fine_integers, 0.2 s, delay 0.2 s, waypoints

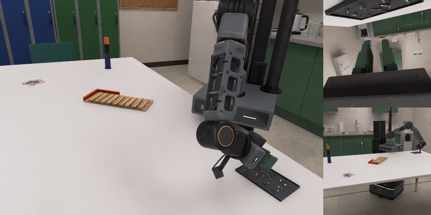R 433 204 82, -58 65 -50, -75 -67 0, 21. Base. Camera 1051 187 469, -82 -40 -41, -45 89 3
43272,20381,8199,-22031,9833,12711,2069,0,0,0

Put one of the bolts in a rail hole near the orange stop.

41928,22793,8189,-22452,9270,12976,2069,1794,-26,-257
